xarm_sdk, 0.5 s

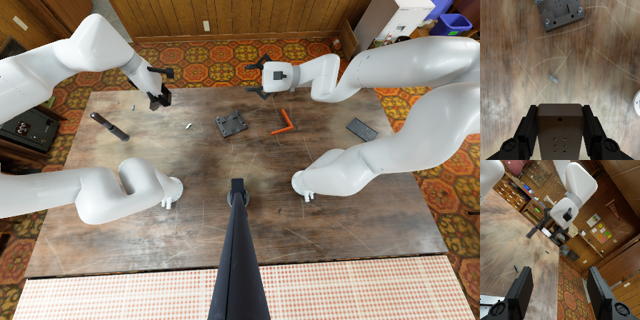R 400 -68 329, 0 100 0, 71 0 70, 64. L 397 285 259, 0 -28 -96, -100 -6 2, 50. Camera -104 -3 782, 36 -2 -93, -5 -100 0
right.set_servo_cartesian([400.3, -68.2, 328.7, 90.1, -45.2, -179.8])
right.set_gripper_position(611)
left.set_servo_cartesian([397.0, 285.1, 258.8, 178.9, -16.3, -86.5])
left.set_gripper_position(480)

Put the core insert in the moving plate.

right.set_servo_cartesian([400.9, -64.4, 329.3, 90.0, -45.1, -179.9])
left.set_servo_cartesian([403.7, 246.7, 325.1, 165.5, -17.0, -48.6])
left.set_gripper_position(386)
